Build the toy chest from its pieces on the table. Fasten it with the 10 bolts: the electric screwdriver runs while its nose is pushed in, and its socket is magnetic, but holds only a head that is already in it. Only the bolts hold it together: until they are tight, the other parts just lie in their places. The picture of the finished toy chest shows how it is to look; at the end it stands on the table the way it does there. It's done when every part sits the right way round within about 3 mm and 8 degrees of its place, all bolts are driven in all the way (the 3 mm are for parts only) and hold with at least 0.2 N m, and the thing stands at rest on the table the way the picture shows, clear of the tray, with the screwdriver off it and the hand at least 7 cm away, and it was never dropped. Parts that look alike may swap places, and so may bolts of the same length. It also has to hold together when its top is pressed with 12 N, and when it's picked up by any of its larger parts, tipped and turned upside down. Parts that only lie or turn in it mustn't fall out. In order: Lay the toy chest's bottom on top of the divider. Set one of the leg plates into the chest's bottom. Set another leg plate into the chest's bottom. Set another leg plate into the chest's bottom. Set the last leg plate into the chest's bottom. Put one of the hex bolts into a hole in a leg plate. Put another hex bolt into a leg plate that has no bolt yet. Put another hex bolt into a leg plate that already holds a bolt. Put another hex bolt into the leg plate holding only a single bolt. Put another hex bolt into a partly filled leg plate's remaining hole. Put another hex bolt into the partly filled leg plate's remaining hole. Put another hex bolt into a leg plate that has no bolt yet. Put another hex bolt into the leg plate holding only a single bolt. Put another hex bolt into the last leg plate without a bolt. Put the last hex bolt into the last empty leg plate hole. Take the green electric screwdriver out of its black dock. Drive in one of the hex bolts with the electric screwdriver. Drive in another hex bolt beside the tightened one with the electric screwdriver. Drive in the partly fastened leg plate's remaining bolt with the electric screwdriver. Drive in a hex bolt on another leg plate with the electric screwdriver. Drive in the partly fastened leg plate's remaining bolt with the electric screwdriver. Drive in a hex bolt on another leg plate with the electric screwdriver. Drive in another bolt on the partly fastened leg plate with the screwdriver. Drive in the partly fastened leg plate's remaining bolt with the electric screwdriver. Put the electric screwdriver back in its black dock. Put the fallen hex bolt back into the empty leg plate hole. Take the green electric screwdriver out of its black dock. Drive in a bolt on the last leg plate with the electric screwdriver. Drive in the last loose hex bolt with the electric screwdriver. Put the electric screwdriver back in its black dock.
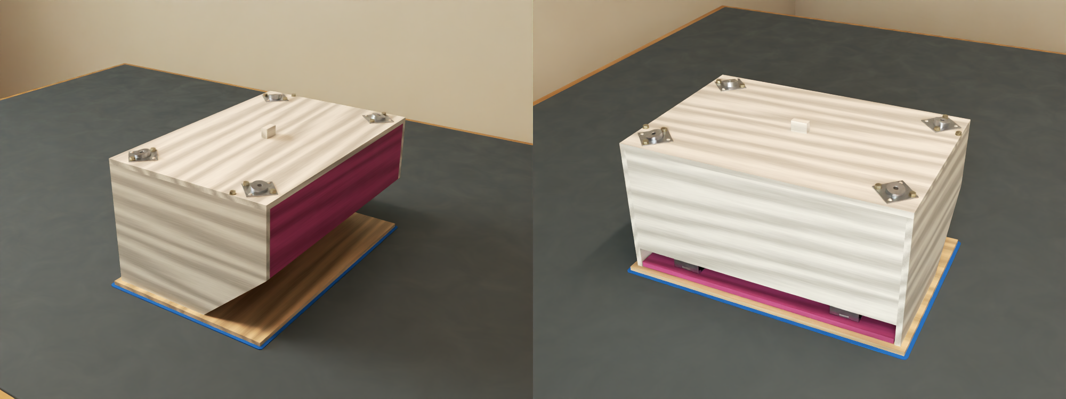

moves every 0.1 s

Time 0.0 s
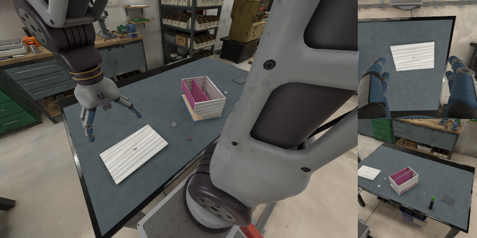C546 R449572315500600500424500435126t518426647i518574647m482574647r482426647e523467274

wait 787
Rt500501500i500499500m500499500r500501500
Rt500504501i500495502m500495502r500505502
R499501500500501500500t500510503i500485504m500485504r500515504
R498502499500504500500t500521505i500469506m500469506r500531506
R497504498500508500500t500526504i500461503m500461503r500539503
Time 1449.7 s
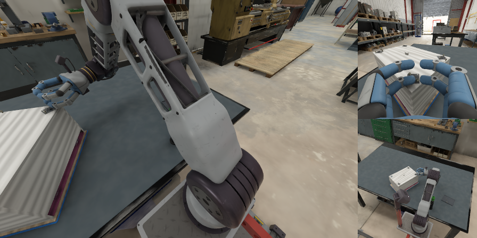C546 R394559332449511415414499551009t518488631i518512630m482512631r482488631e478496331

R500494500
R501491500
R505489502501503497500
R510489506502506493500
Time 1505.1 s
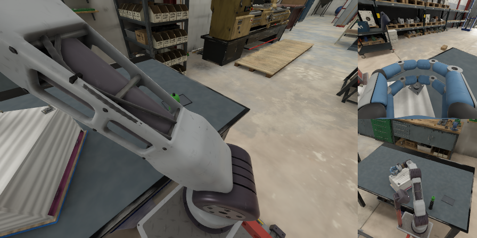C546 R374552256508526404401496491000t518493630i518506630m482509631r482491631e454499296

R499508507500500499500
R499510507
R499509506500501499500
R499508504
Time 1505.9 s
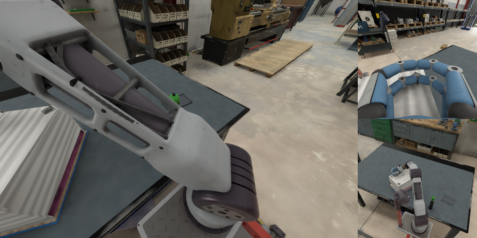C546 R374558259507526404400497492000t518493630i518506630m482509631r482491631e452502298

R500501500
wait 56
R500501501
R501502501499500500500
hold
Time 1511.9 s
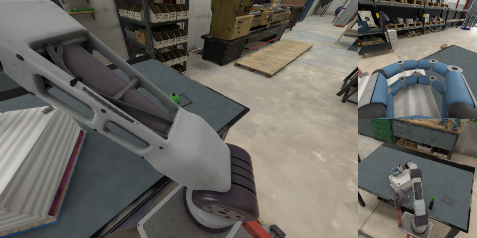C546 R374558259507525404400497492000t518493630i518506630m482509631r482491631e452502298

hold
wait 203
R499500500500500501500
hold
hold
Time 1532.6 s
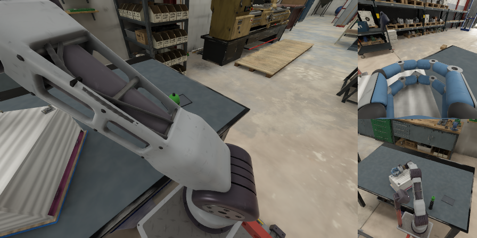C546 R374558259507525403400496492000t518493630i518506630m482509631r482491631e452502298

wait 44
R500502500
R500504500
R500505500
hold
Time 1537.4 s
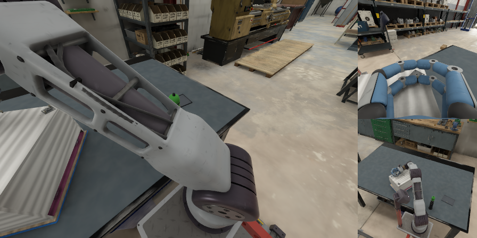C546 R374560259507525403400496492000t518493630i518506630m482509631r482491631e451502298

hold
hold
hold
hold
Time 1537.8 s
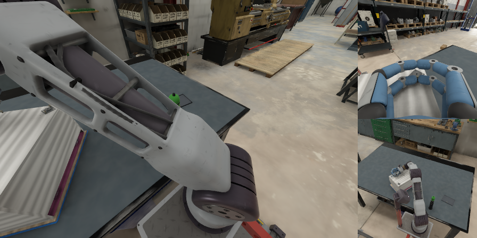C546 R374560259507525403400496492000t518493630i518506630m482509631r482491631e451503298

hold
hold
hold
hold
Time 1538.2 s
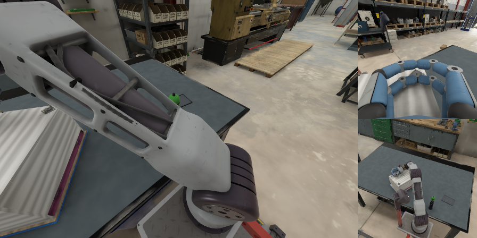C546 R374560259507525403400496492000t518493630i518506630m482509631r482491631e451503298

hold
hold
hold
hold
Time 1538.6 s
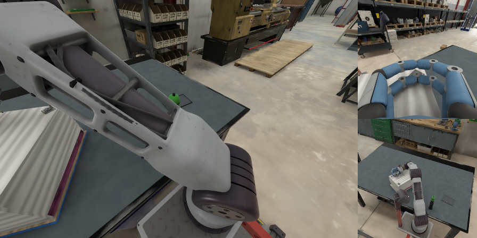C546 R374560259507525403400496492000t518493630i518506630m482509631r482491631e451503298

hold
hold
hold
hold
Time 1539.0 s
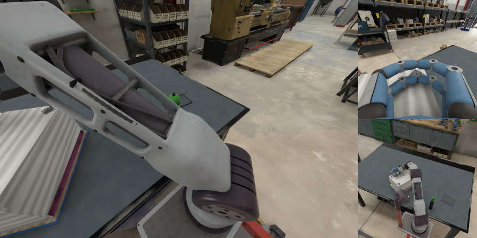C546 R374560259507525403400496492000t518493630i518506630m482509631r482491631e451503298

hold
hold
hold
hold
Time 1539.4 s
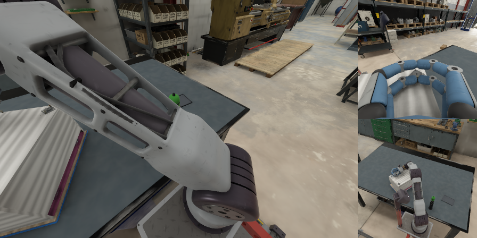C546 R374560259507525403400496492000t518493630i518506630m482509631r482491631e451503298

hold
hold
hold
hold
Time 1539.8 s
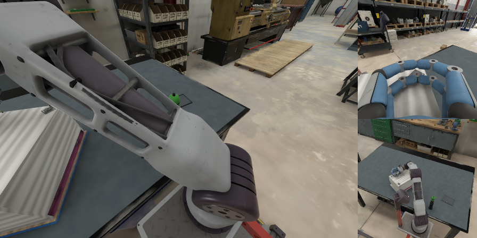C546 R374560259507525403400496492000t518493630i518506630m482509631r482491631e451503298

hold
hold
Rt500501500
Rt500501500
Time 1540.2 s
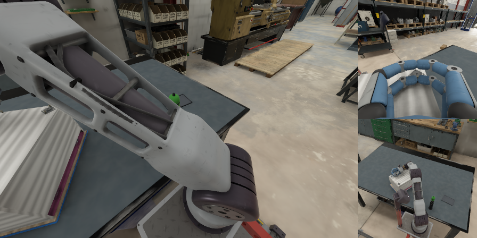C546 R374560259507525403400496492000t518493629i518505629m482508631r482492631e451503298

hold
hold
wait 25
R500498500
R500495500
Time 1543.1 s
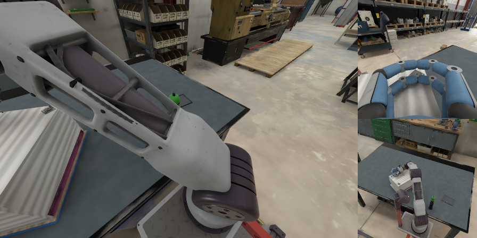C546 R374559259507525403400496492000t518494629i518505629m482508631r482492631e451502298

R500494500e500494500
hold
hold
hold
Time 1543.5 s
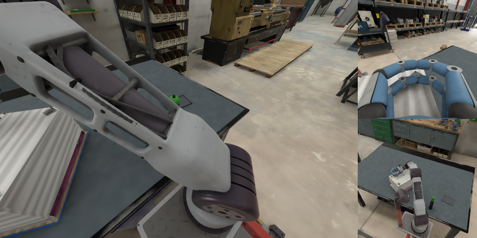C546 R372560255506525403400496493000t518494629i518505629m482508631r482492631e450503294

hold
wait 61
R500501500
R501502499499500501500
R501503499498500501500
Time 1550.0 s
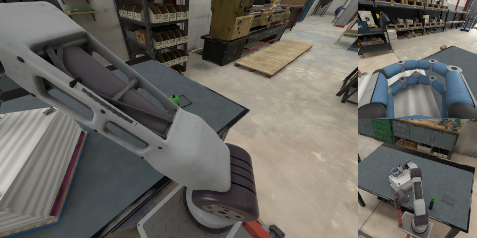C546 R372560255506524403400495493000t518494629i518505629m482508631r482492631e450503294

hold
hold
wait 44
R500501500
R500503500
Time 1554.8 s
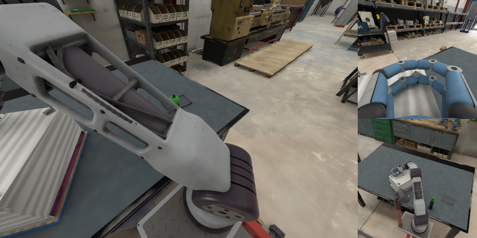C546 R372561255506523403400495493000t518494629i518505629m482508631r482492631e449503294

R500505500
hold
hold
Rt500501500i500499499m500497498r500503499
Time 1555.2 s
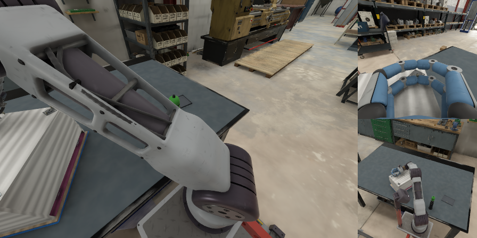C546 R372562255506523403400495493000t518494629i518505629m482507630r482493630e449504294

hold
hold
Ri500499500
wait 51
Rt500499500i500501500m500499499r500501499
Rt500496501i500505501m500503500r500497500
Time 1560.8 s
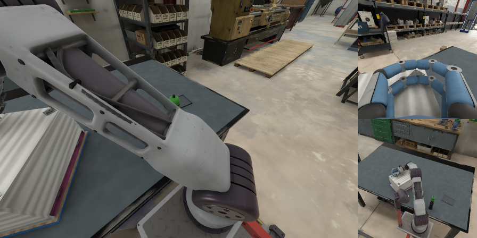C546 R372562255506523403400495493000t518494630i518505629m482507630r482493630e449504294

Rt500494501i500507501m500505500r500494500
Rt500495501i500506501m500506500r500494501
hold
Rm500502500
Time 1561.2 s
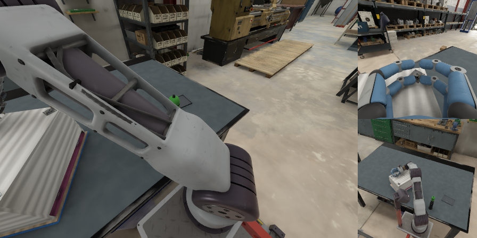C546 R372562255506523403400495493008t518488631i518512630m482512630r482488630e449504294

hold
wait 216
R500498500
R500497501
R500494500501500500500
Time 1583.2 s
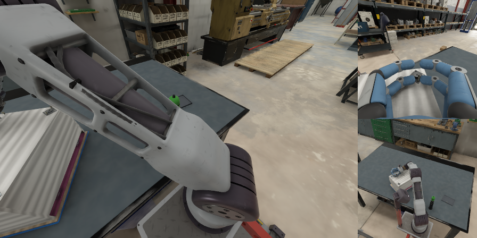C546 R372561255506523403400495493008t518488631i518512630m482513630r482487631e449503294

R500492500502500499500
R499490498506500498500
R498491498511501497500
R498493497517501495500
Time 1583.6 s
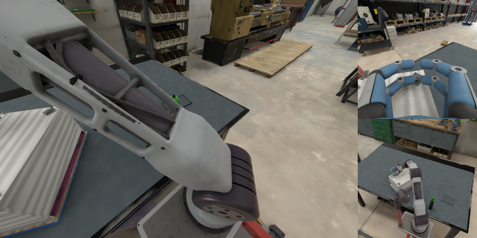C546 R371558254506533406400499493008t518488631i518512630m482513630r482487631e451501292

R498496498520501494500
R497499497522501493500
R497500497523501493500
R497502497524501493500
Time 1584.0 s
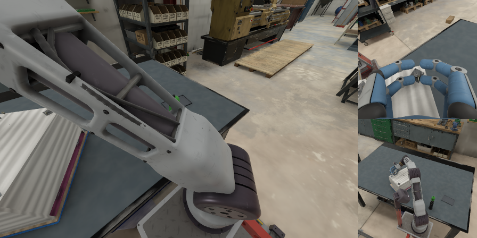C546 R370558254510559420401511496008t518488631i518512630m482513630r482487631e454497287

R498502497523501493500
R498503497521501494500
R498504498517501495500
R498503498512500496500
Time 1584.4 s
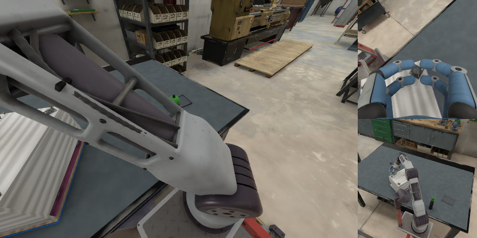C546 R370560253514577438402519501008t518488631i518512630m482513630r482487631e454496282

R499503499507500498500
R499501499504500499500
hold
R500500500
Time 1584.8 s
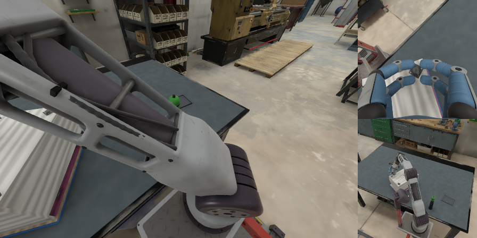C546 R370561253516580442402521502008t518488631i518512630m482513630r482487631e453497280

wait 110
R500501499
R500502498501499499500t500501500i500499500m500499500r500501500
R500504497502497498500
R501506496503497497500
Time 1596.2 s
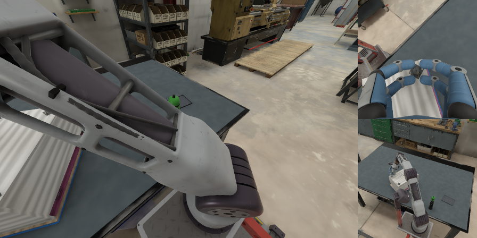C546 R370562253517581444402522501007t518488631i518512630m482512630r482488631e452498280

R501506495503497497500m500499500r500501500
R501506494503497497500
R500505496
R501504497
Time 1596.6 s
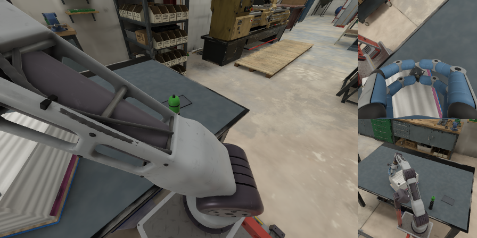C546 R370564251523582447403525498007t518489631i518511630m482511630r482489631e449500278

hold
hold
R500500500
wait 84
R500501499
R500502499
